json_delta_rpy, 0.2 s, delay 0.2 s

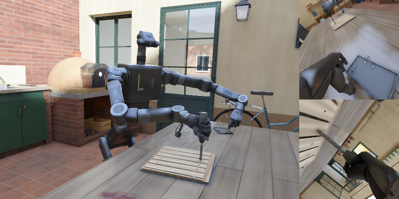R 711 -157 919, 76 -65 -10, 63 76 -15, 0, tips 35 63 103, 20 37 70, 5 35 70, -9 31 65, -21 29 64. L 444 473 795, -20 -6 -98, -37 93 2, 33, tips 15 -14 109, 15 -80 110, 6 -44 74, -10 -40 66, -21 -39 60. Base. Camera 1284 -923 1198, -77 62 -14, 62 78 3

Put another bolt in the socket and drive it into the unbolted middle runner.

{"right": {"position": {"x": -0.7, "y": -0.4, "z": 0.6}, "rotation": {"roll": 0.3, "pitch": -0.2, "yaw": 0.1}}}
